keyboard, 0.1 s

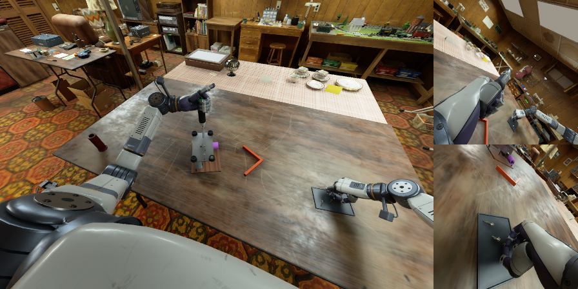R 513 653 253, 0 100 0, -70 0 71, 0, tips 18 40 105, 19 55 107, 6 44 64, -10 41 57, -21 41 52. L -12 342 484, 80 5 -60, -60 5 -80, 0, tips 65 -95 79, 22 -35 62, 5 -31 64, -11 -30 63, -28 -41 73. Base. Head 22 49. Camera 652, 0 76 65, 100 0 0

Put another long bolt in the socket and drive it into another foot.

R> r2 index 0 -1 0
